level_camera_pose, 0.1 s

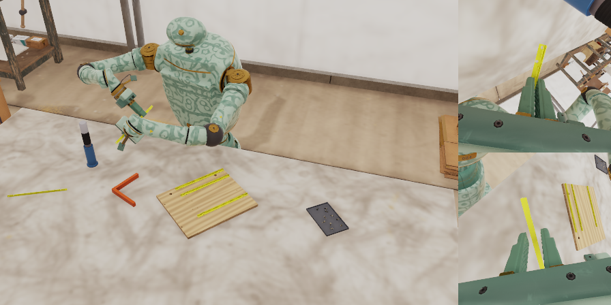R -371 1053 1621, 67 71 -21, 43 -61 -67, 20. L -432 1089 1531, -40 63 67, -69 -68 24, 3. Base. Camera 1240, 0 61 79, 100 0 0
R407763655567571479543439433020 L392772633460563567431432524003 B500500500

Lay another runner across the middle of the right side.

R407763655567571479543439434026 L392772633460563567431432523003
